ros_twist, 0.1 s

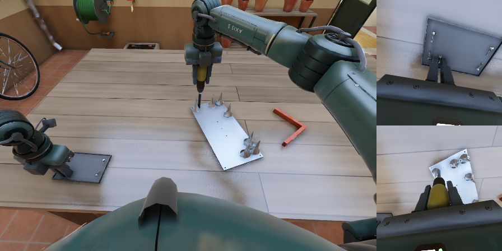R 606 -120 151, 1 0 -100, 0 -100 0, 35. L 376 330 15, 0 0 -100, -21 -98 0, 7. Base. Camera 106 -10 484, 66 -8 -75, -13 -99 0

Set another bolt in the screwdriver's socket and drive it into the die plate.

right_twist: {linear: {x: 0.000, y: 0.000, z: 0.000}, angular: {x: 0.00, y: 0.00, z: 0.00}}
right_gripper: {position: 0.001}
left_twist: {linear: {x: 0.000, y: 0.000, z: 0.000}, angular: {x: 0.00, y: 0.00, z: 0.00}}
left_gripper: {position: 0.004}
cmd_vel: {linear: {x: 0.000, y: 0.000}, angular: {z: 0.00}}
